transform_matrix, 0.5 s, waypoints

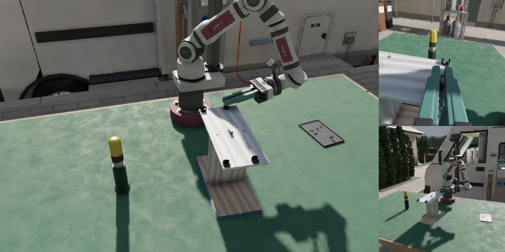R 276 40 223, 7 -99 -16, -100 -7 1, 6. Camera 1079 -308 745, -78 22 -58, 27 96 0
matrix: 0.020 -0.998 0.067 0.276 -0.157 -0.070 -0.985 0.040 0.987 0.009 -0.158 0.223; gripper: 0.006

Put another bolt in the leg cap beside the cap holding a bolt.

matrix: 0.021 -0.998 0.067 0.276 -0.158 -0.070 -0.985 0.041 0.987 0.010 -0.159 0.221; gripper: 0.000
